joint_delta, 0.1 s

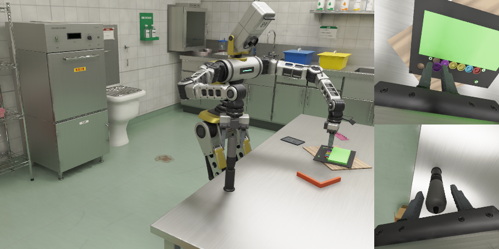R joints 72 66 -61 71 -101 98 -132, 468 -498 960, 0 0 -100, 72 70 0, 60. L joints 86 30 -113 68 -84 66 56, 537 212 813, -1 1 -100, 32 -95 -1, 20. Torso joints 409. Base. Camera 1276 -1446 1443, -72 63 -31, 65 76 2

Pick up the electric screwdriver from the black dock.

R485501497501501482501500 L500500500501500500500497 B500500500
